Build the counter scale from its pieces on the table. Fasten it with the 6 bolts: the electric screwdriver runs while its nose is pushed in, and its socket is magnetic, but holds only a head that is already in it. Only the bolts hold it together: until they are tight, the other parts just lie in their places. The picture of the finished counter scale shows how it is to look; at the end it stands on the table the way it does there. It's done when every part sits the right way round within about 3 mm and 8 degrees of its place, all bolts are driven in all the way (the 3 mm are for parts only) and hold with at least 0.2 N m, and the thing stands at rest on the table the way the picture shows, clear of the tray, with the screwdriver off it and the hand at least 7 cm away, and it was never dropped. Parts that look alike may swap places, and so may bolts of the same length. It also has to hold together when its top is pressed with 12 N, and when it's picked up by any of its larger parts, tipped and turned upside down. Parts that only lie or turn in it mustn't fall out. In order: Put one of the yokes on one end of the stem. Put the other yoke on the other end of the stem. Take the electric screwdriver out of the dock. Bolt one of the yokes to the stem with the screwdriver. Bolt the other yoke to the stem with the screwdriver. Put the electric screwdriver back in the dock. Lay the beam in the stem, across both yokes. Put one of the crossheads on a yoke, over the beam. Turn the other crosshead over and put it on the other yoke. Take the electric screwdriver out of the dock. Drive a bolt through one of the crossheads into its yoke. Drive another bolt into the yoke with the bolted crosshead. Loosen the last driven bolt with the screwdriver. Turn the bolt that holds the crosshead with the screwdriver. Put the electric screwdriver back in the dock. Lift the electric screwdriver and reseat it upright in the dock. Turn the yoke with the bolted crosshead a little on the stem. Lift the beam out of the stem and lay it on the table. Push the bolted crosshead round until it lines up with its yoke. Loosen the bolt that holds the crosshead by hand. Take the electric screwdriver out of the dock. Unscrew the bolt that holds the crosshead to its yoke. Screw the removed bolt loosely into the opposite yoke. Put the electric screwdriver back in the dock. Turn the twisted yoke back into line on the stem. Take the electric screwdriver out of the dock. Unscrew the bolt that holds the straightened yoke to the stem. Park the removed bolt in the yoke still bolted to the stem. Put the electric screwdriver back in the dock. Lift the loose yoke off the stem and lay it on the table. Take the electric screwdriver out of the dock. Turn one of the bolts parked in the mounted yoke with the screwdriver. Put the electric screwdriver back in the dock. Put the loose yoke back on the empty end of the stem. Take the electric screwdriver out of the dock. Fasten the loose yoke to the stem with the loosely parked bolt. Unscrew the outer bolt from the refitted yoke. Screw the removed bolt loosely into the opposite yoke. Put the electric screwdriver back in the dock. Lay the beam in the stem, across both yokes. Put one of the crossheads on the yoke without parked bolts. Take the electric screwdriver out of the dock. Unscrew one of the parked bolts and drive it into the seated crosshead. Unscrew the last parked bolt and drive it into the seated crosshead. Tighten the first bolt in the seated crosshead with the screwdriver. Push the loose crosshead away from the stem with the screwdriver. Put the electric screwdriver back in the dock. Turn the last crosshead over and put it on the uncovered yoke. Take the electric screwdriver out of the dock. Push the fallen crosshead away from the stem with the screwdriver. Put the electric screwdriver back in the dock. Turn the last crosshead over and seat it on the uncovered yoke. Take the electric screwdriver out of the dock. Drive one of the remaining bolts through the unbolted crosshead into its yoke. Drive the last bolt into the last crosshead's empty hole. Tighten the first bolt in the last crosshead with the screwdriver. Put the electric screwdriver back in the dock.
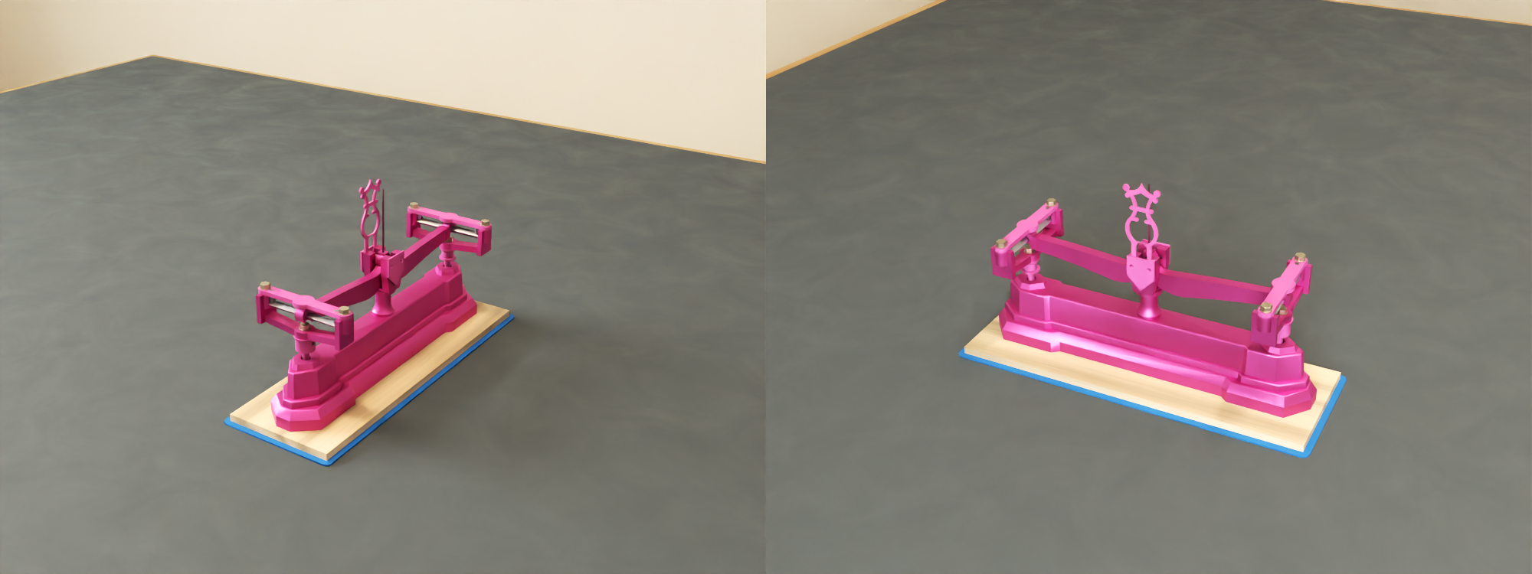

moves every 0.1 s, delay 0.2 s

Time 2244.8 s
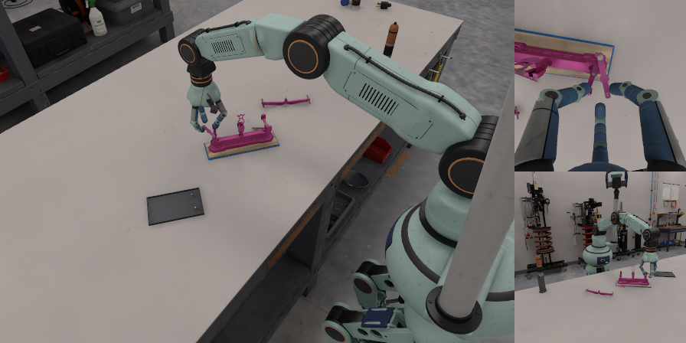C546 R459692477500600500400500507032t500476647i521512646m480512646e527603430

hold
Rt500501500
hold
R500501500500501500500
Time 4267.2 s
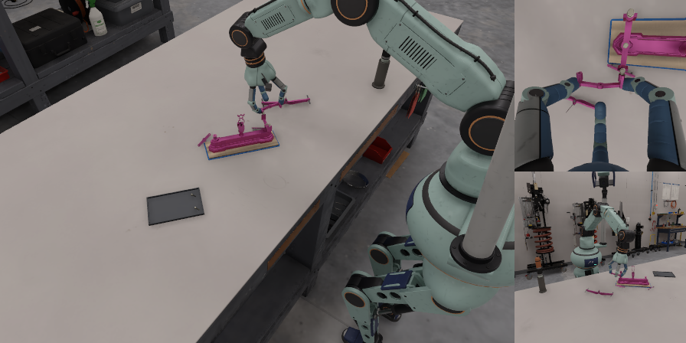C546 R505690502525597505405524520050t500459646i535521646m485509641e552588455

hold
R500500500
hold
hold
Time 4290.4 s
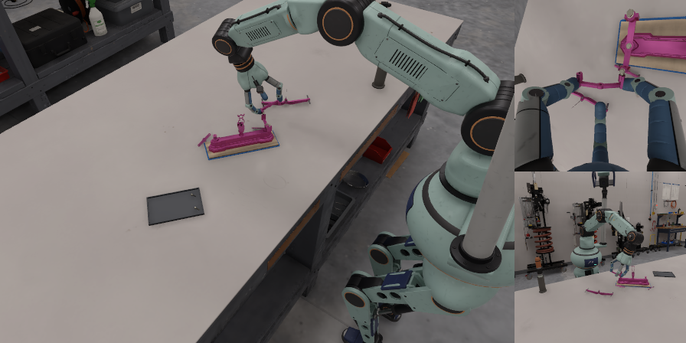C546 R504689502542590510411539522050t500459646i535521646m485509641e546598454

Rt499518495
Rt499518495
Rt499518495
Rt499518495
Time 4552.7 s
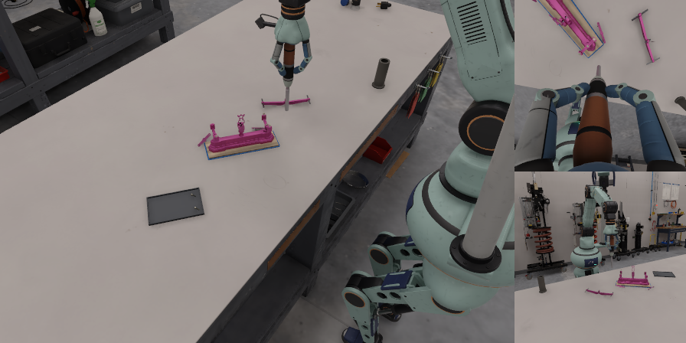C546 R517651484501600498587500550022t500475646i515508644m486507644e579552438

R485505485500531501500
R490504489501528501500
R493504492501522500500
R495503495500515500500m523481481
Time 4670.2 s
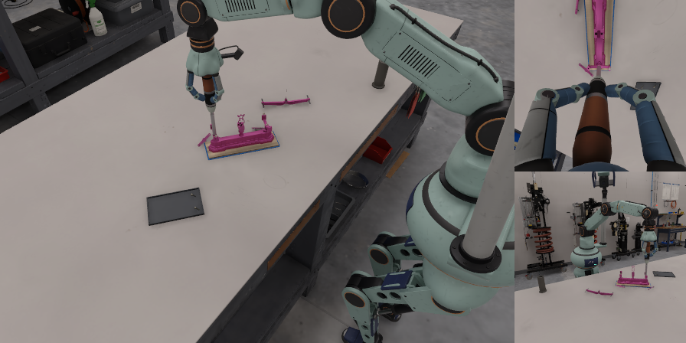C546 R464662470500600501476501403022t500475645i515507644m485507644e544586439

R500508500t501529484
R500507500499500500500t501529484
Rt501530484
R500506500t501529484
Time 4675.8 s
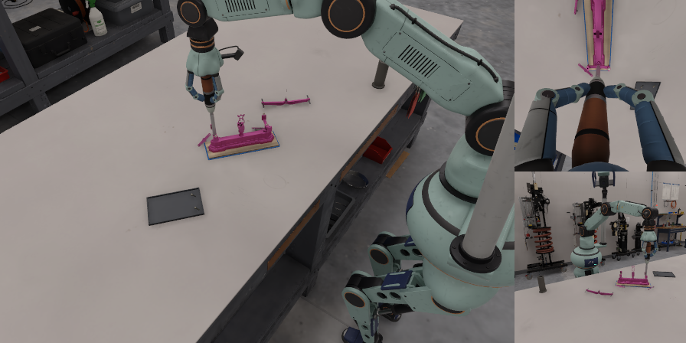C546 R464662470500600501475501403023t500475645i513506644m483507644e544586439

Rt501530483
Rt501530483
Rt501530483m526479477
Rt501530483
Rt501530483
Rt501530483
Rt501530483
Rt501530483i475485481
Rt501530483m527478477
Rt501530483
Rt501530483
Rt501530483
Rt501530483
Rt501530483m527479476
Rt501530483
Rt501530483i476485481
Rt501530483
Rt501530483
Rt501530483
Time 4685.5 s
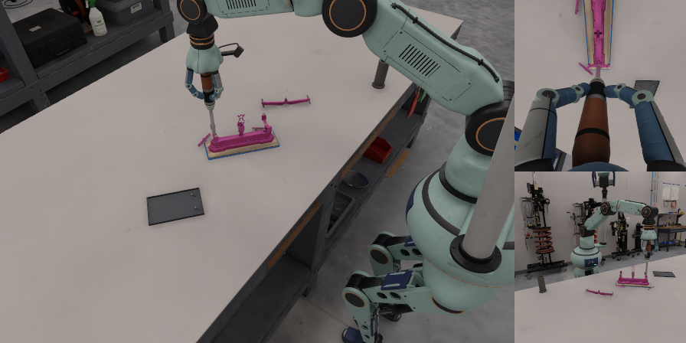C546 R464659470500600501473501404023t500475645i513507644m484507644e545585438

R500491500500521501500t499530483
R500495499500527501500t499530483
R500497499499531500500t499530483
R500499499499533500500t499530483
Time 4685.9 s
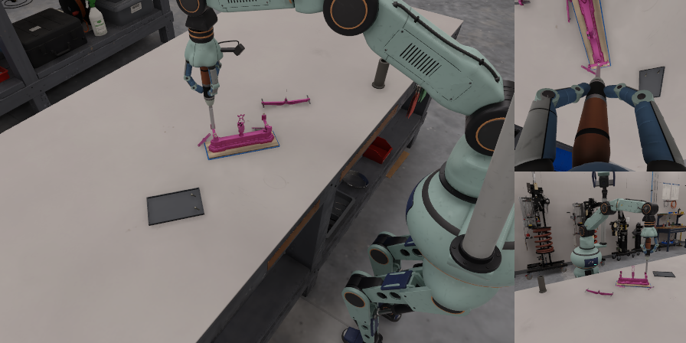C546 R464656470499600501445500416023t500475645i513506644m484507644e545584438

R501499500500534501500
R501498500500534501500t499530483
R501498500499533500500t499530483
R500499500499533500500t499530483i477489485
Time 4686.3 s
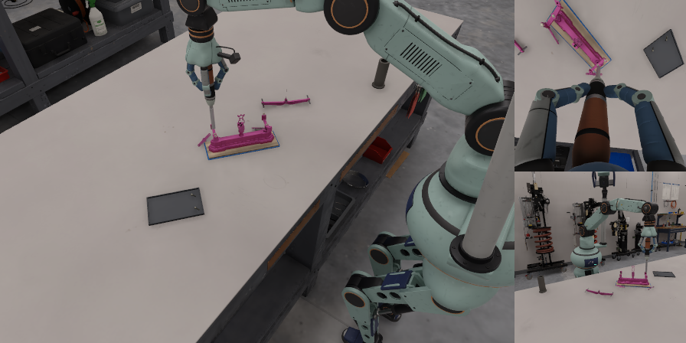C546 R464655470499600501411499454023t500475645i513506644m484507644e545583438

R501499500500533501500t499530483
R502499500500533501500t499530483
R502498500499533500500t499530483
R501498500499533500500t499530483
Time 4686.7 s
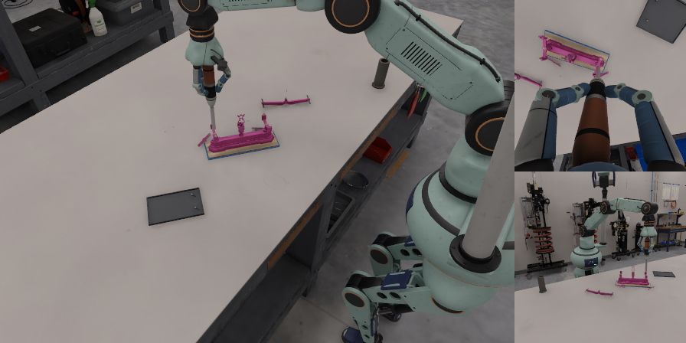C546 R464655470499600501400499504023t500475645i513507644m484507644e546583438

R501499500499534500500t499530483
R502498500499534500500t499530483
R502498500500533500500t499530483
R502498499500534500500t499530483
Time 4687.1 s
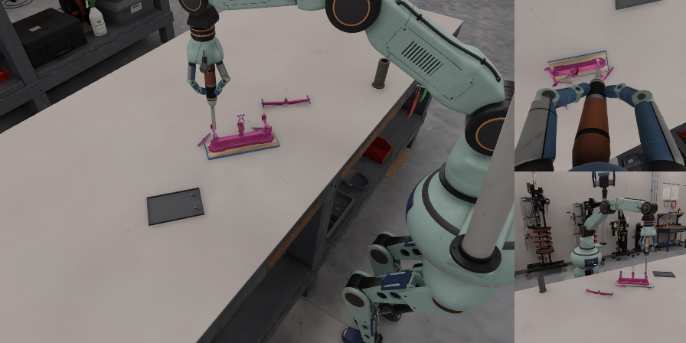C546 R465655470499600500412499547023t500475645i513507644m484507644e546583438

R502499499499534500500t499530483
R502499499499533500500t499530483
R502499499499533500500t499530483i478489485
R502498499499534500500t499530483
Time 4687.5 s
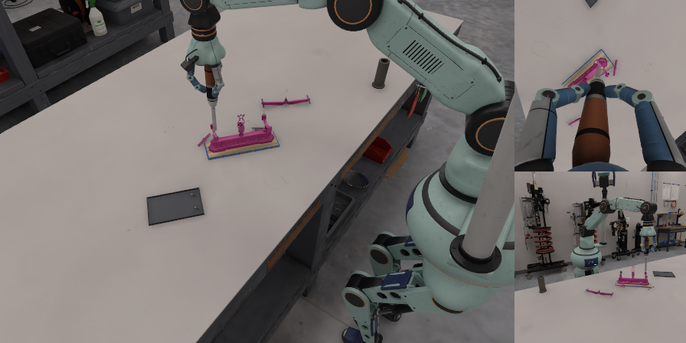C546 R466655470499600500451500587023t500475645i513507644m484507644e547581438

R503499499500534500500t499530483
R503499498500533499500t499530483
R502499497499533499500t499530483
R502499497499533500500t499530483
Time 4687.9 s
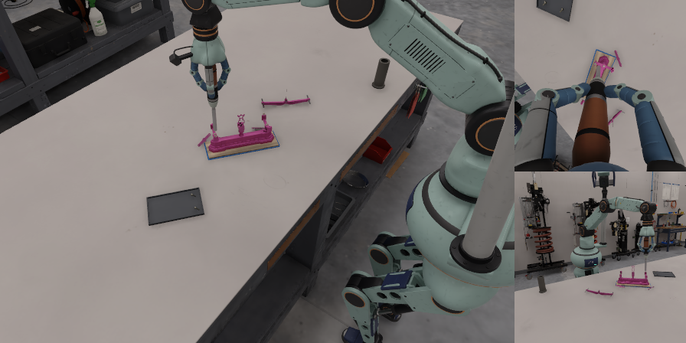C546 R466655469500600500495500600023t500475645i513507644m484507644e547580438

R502499498499533500500t499530483m532478471
R502499498499533499500t499530483
R502499497500534499500t499530483
R502499497500534499500t499530483
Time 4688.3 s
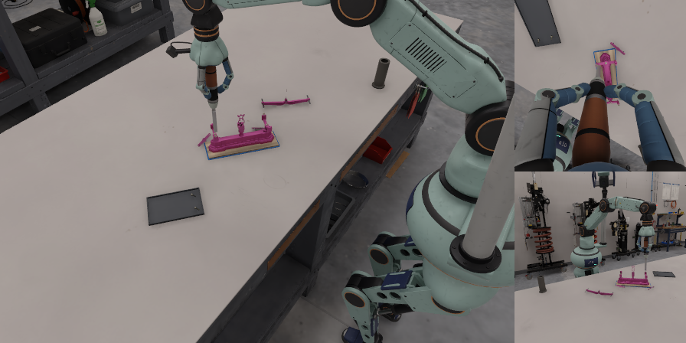C546 R467655468500600498544501590023t500475645i514507644m484507644e548579438

R502498497500533499500t499530483
R502499497499533499500t499530483
R501500496499533500500t499530483
R501500497500531500500t499530483
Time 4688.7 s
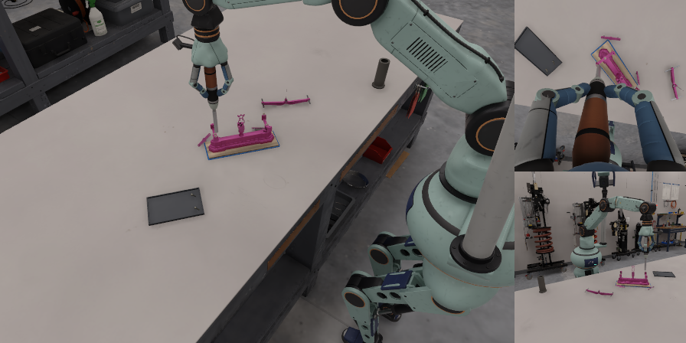C546 R468655467501600498586500551023t500475645i514507644m484508644e548578437

R501499498500527499500t499530483
R500499498500520499500t499530483
R500500499500513500500t499530483
R500500499500507500500t499530483i478490486
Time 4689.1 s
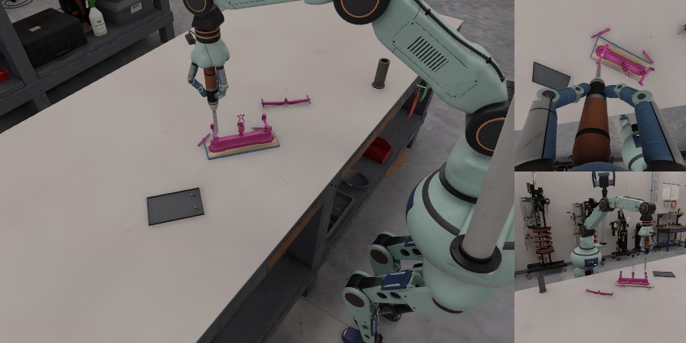C546 R468655465501600498599499512023t500475645i514507644m484508644e548578437

Rt499530483
Rt499530483
Rt499530483
Rt499530483m531478471
Rt499530483
Rt499530483
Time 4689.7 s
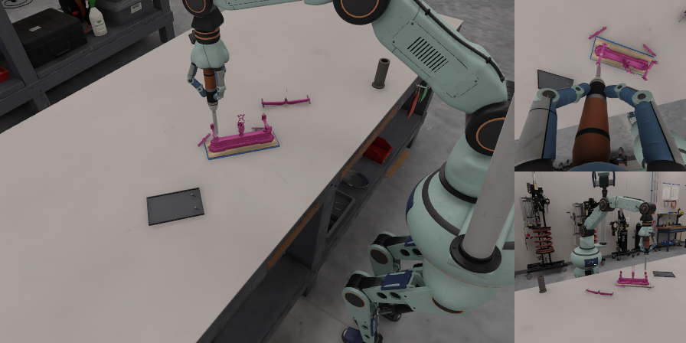C546 R468655465501600498600499506023t500475645i514507644m484508644e548578437

Rt499530483
Rt499530483
Rt499530483
Rt499530483
Rt499530483
Rt499530483i479490486
Rt499530483
Rt499530483
Rt498530483
Rt498530483
Rt498530483m531478471
Rt498530483
Rt498530483
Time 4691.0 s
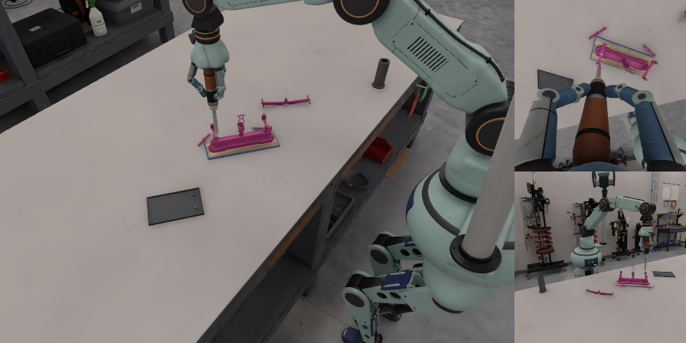C546 R468655465501600498600499506023t500476645i514507644m484508644e548578437

Rt498529483
Rt498529483
Rt498529483
Rt498529483
Rt498529483
Rt498529483
Rt498529483i478490486
Rt498529483
Rt498529483
Rt498529483
Rt498529483
Rt498529483
Rt498529483i478491486
Rt498529483
Rt498529483m531477471
Rt498529483
Rt498529483
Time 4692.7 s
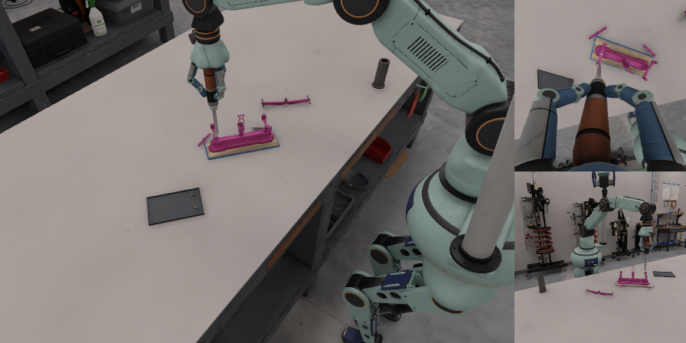C546 R468655465501600498600499506023t500476645i514508644m484508644e548578437

Rt498529484
Rt498529484
Rt498529484i479491487
Rt498529483
Rt498529483
Rt498529483
Rt498529483
Rt498529484
Rt498529484
R500500500t498529484
R499501500t498529484
R499502500t498529484
R498502500t498529483
R498503500t498529483
R499503500t498529483
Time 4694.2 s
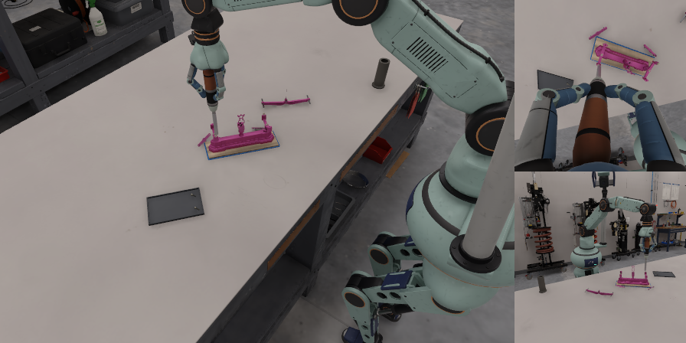C546 R468656465501600498600499506023t500476645i514508644m484508644e548578437

R499503500t498529483
R500502500t498529483m530477471
R500503500t498529483
R500499500t498529484m531477471
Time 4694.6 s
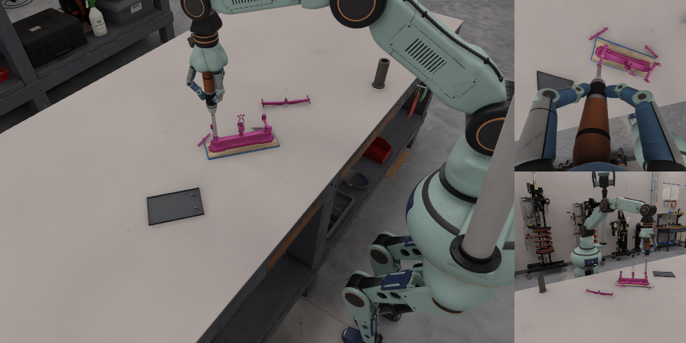C546 R467658465501600498600499506023t500476645i514508644m484508644e547580437

Rt498529484m529477473
Rt498529484m530477472
Rt498529484
Rt498529484
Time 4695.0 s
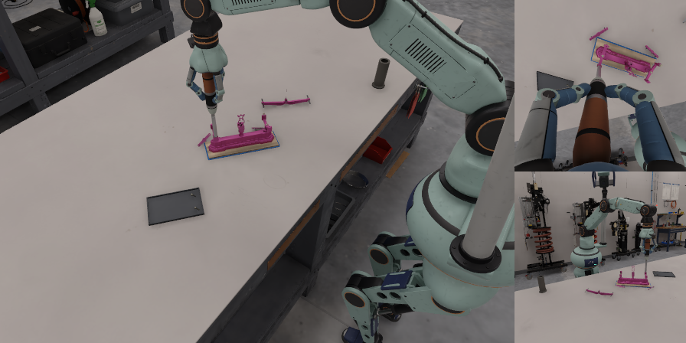C546 R467658465501600498600499506023t500476645i514508644m484508644e547580437

Rt498529484
Rt498529484
Rt498529484
Rt498529484
Rt498529484
Rt498529484
Rt498529484
Rt498529484
Rt498529484
Rt498529484
Rt498529484i479492487
Rt498529484
Rt498529484
Rt498529484
Rt498529484
Rt498529484
Rt498529484
Rt498529484
Rt498529484
Rt498529484
Rt498529484
Rt498529484
R500499500500493500500t498529484
R500499501500485500500t498529484
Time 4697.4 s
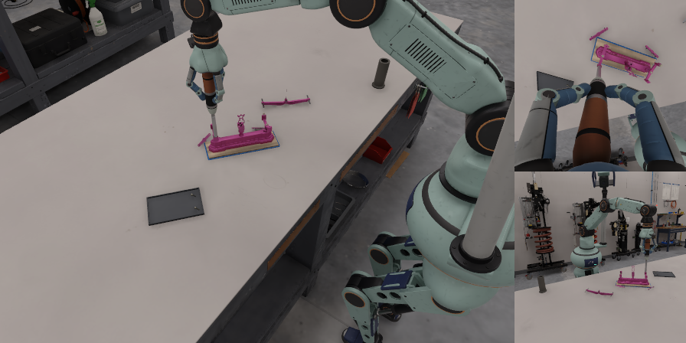C546 R467658465501600498600499506023t500476645i514508644m484508644e547580437

R500499501500473500500t498529484
R499500501500462500500t498529484m529477473
R499500500500457500500t498529484
R499500500500456500500t498529484i479491487m529477474
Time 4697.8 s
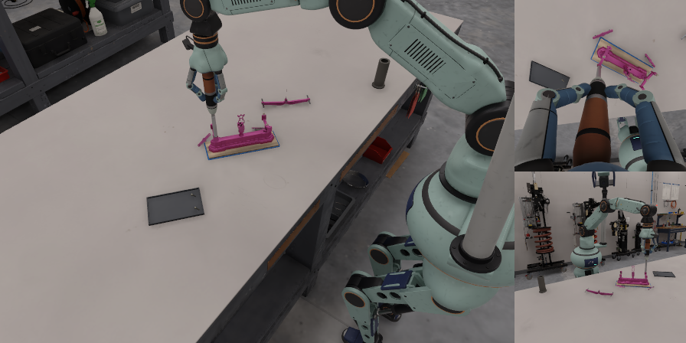C546 R467658466501600498593500537023t500476645i514508644m484508644e547581437

R499500500500455500500t498529484m529477473
R499500500500456500500t498529484
R498500500500456500500t498529484
R498500499500456500500t498529484
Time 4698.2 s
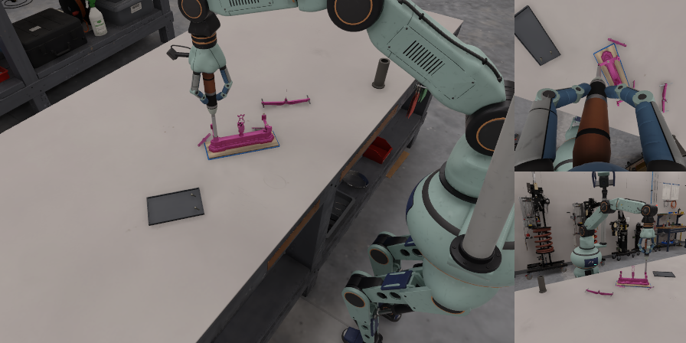C546 R466658466502600499549500587023t500476645i513508644m484508644e546582437

R498500499500456500500t498529484
R499500498500455500500t498529484m529477474
R499500498500456500500t498529484
R500500499501456500500t498529484
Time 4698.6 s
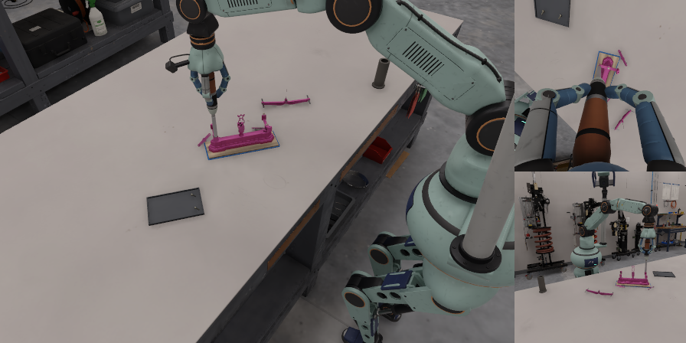C546 R466658466502600500484500599023t500476645i513508644m484508644e545582436

R500500499500456500500t498529484
R500500499500455500500t498529484m530477473
R500500499500455500500t498529484
R501500498500456500500t498529484i479490487
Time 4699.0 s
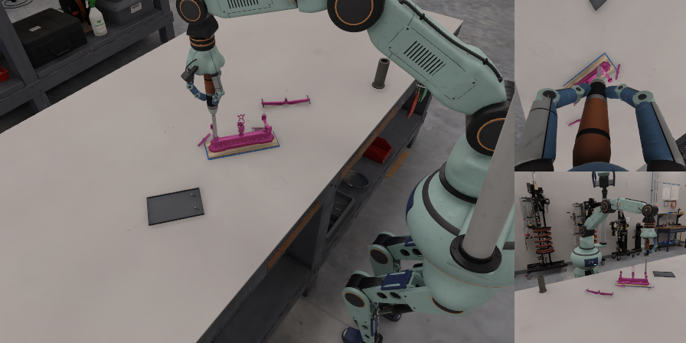C546 R465658465501600502425500566023t500476645i513509644m484508644e546580436

R501500498500456500500t498529484
R501500498501456500500t498529484m529478474
R501500499501456500500t498529484
R501500499500456499500t498529484m530477472
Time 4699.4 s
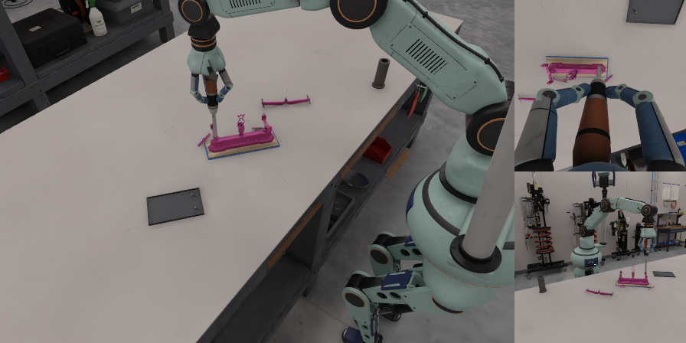C546 R466658464499600502400499505023t500476645i513509644m484508644e547578435

R501500500500456499500t498529484i479489486
R501500500500456500500t498529484m530478473
R502500500500456500500t498529484
R502500500500456500500t498529484m530477472
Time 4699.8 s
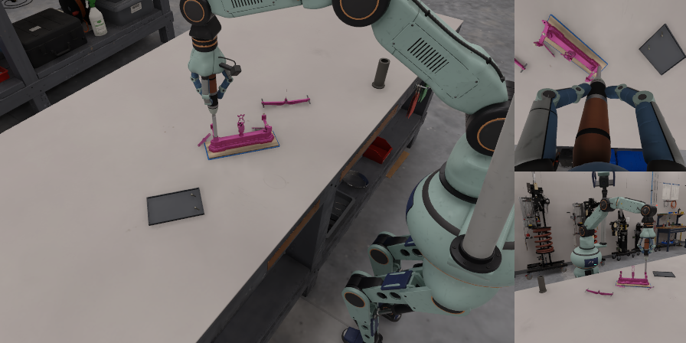C546 R466658464499600502415500448023t500476645i513509644m484508644e548578435

R502500500500455500500t498529484
R502500500500456500500t498529484
R501500500500456500500t498529484m530478473
R501500500500456500500t498529484
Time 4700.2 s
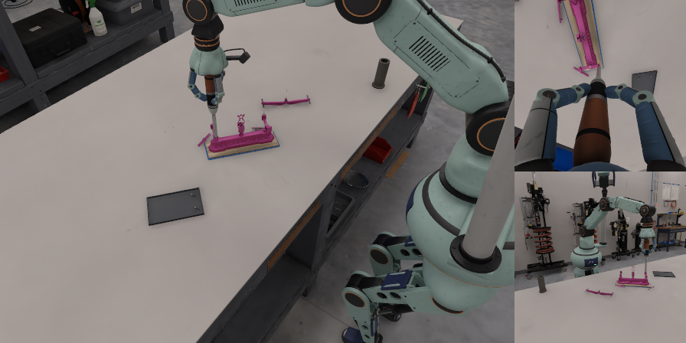C546 R467658464497600500474499403023t500476645i513508644m484508644e549576435

R501500501500464500500t498529484m531477472
R501500501500474500500t498529484m531477471
R500500500500485500500t498529484m531477472
Rt498529484m530477472
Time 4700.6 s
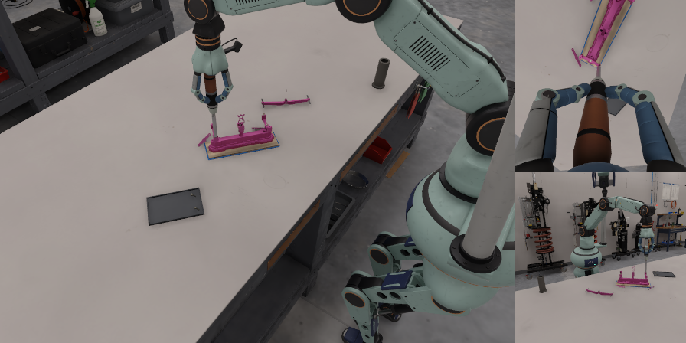C546 R467658464498600499532499405022t500476645i513508644m484508644e549577436

Rt498529484m531477472
Rt498529484
Rt498529484
Rt498529484i479489486
Rt498529484
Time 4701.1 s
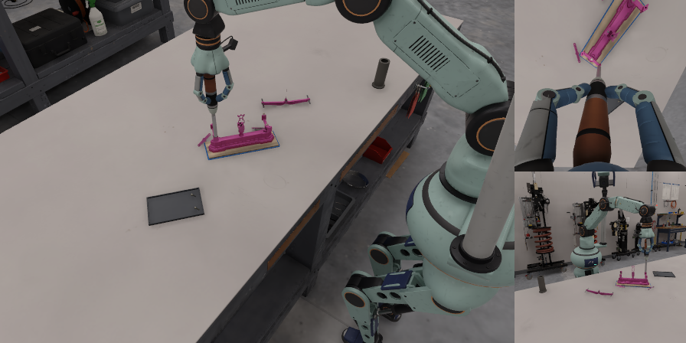C546 R467658464498600499540500408022t500476645i513508644m484508644e549577436

Rt498529484m531477471
Rt498529484
Rt498529484
Rt498529484
Rt498529484
Rt498529484
Rt498529484
Rt498529484
Rt498529484
Rt498529484
Rt498529484
Rt498529484
Rt498529484
Rt498529484
Rt498529484
Rt498529484
Rt498529484i479488486
Rt498529484
Rt498529484
Rt498528484
Rt498528484
R501499500t498529484
R501497500t498529484
R500493500t498529484
R500489500500501500500t498529484
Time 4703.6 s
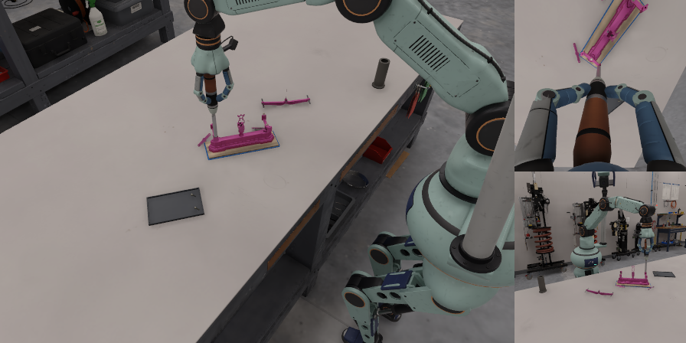C546 R467658464498600498540499408022t500476645i514508644m484508644e549576436

R500488500500505500500t498529484
R500490500500510499500t498529484
R499492500500516499500t498529484
R499495500499522500500t498529484
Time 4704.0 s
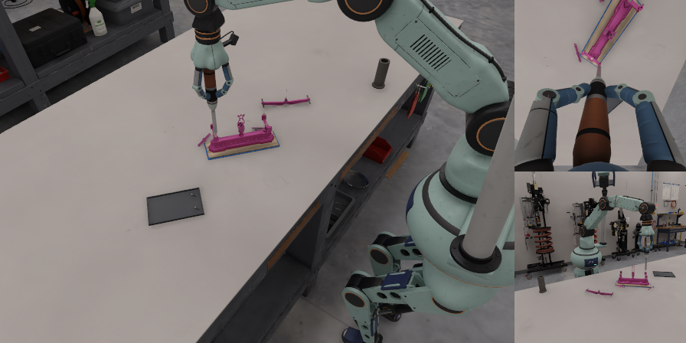C546 R467653464498600499532499405022t500476645i514508644m484508644e549576436

R500497499499528500500t498529484
R500499500499532500500t498529484
R499500500499533500500t498529484
R499500500499532500500t498529484
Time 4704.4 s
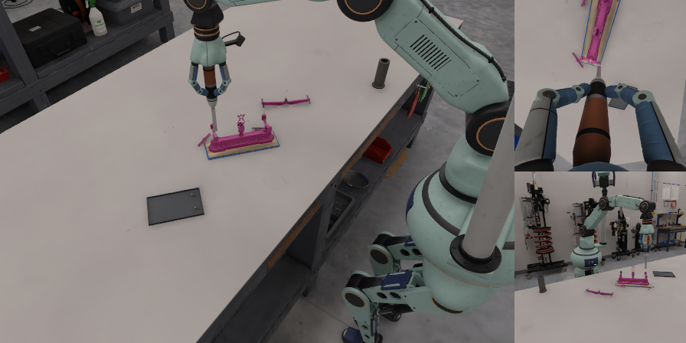C546 R467652464498600498492498400022t500476645i514508644m484508644e549576436

R499500500499533499500t498529484
R500500500499533499500t498529484
R500500501500532500500t498529484
R500499501500532500500t498529484
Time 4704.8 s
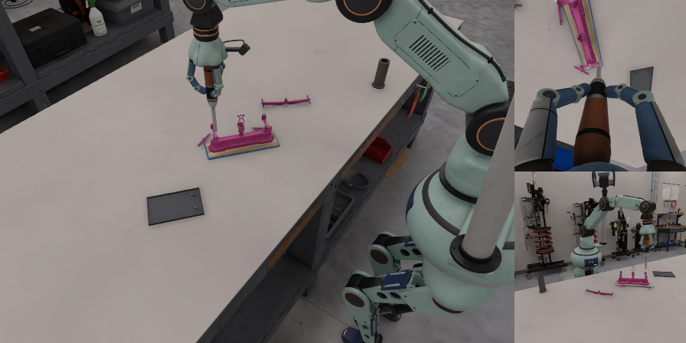C546 R467653464498600498450498413022t500476645i514508644m484508644e549576436

R500499500499533500500t498529484
R499499501499533500500t498529484
R500499501499533500500t498529484
R501500501499532500500t498529484
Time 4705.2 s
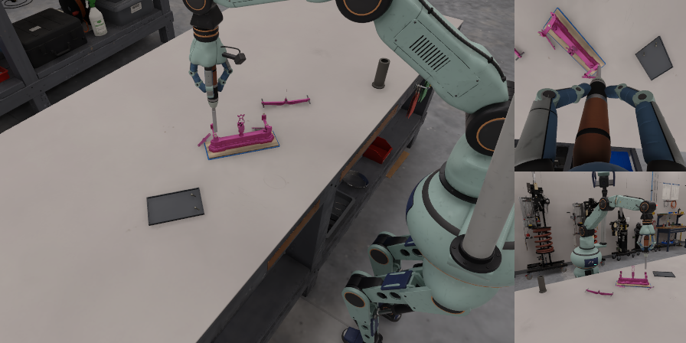C546 R466653464497600499414497448022t500476645i514508644m484508644e549576436

R500500501499532500500t498529484
R500500502499533499500t498529484i479488485
R500500502499533499500t498529484
R501499501499533500500t498529484
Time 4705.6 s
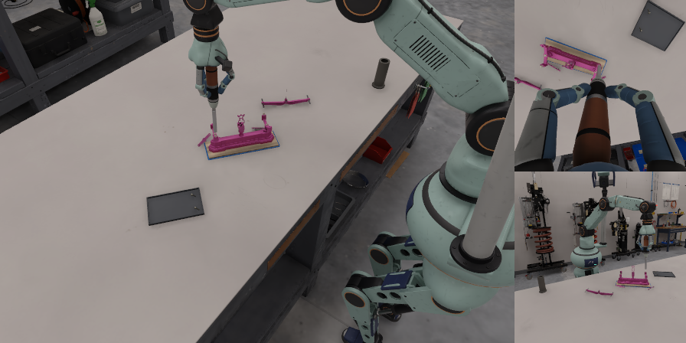C546 R466653465497600499400497496022t500476645i514508644m484508644e549576436

R502499501499533500500t498529484
R501499501499533500500t498529484
R501500501499533499500t498529484m531476470
R501500501499533499500t498529484
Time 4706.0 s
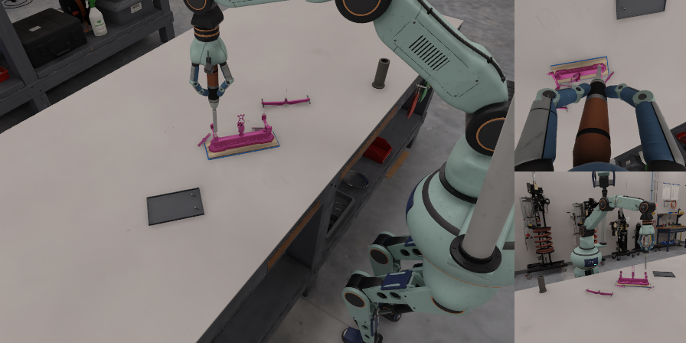C546 R467653466498600499414498550022t500476645i514508644m484508644e549577436

R501500500500532499500t498529484m531477471
R501500500500533500500t498529484
R501500500499533500500t498529484
R501499501499533499500t498529484m531476470
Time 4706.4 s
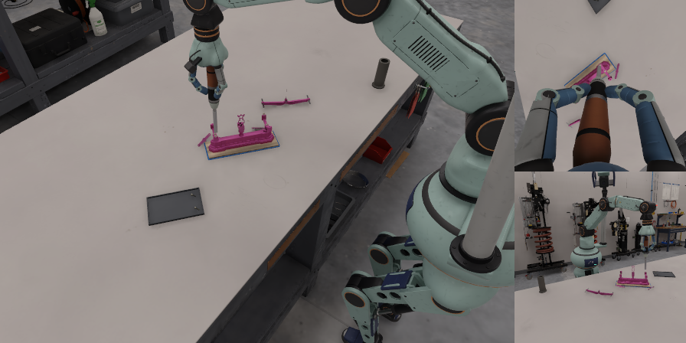C546 R467654466498600499449500586022t500476645i514508644m484508644e549577436

R501500501499533499500t498529484
R501500500499532500500t498529484
R501499500499533500500t498529484
R501499500500533499500t498529484
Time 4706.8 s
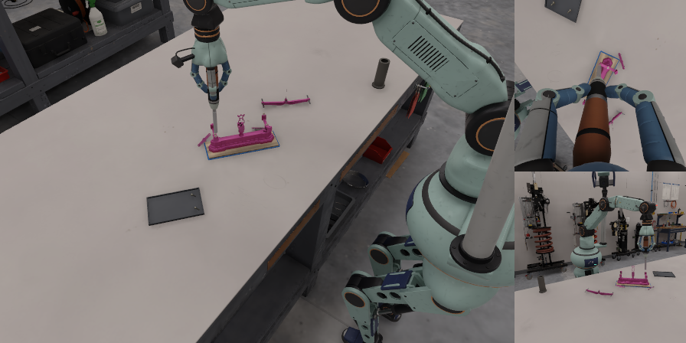C546 R467654466499600498496501600022t500476645i514508644m484508644e549577437

R501500500500532499500t498529484m531476471
R500500499499532499500t498529484
R501499499499533499500t498529484
R501500499500533500500t498529484
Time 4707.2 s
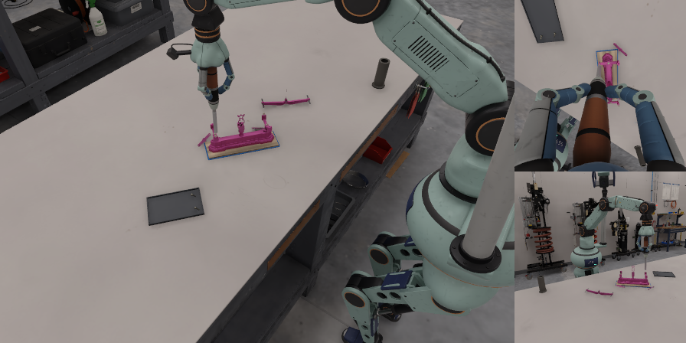C546 R468654466500600498545502589022t500476645i514508644m485508644e549577437

R501500499500532500500t498529484
R500500499499532499500t498529484
R500500498499533499500t498529484
R500500498500533499500t498529484
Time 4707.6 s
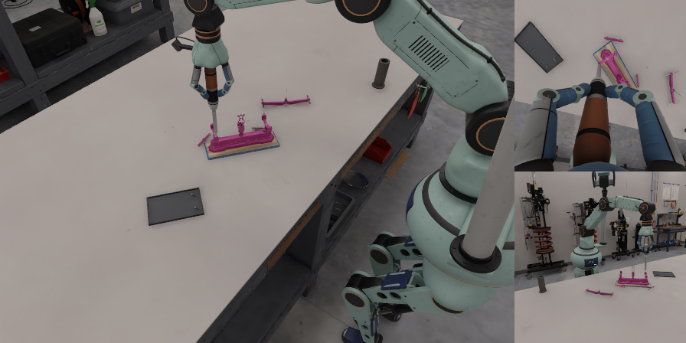C546 R468654466499600498579502562022t500476645i514508644m485508644e549577437

R500499499500529499500t498529484
R500500499500523500500t498529484
R500500499500517500500t498529484
R500499499500510500500t498529484
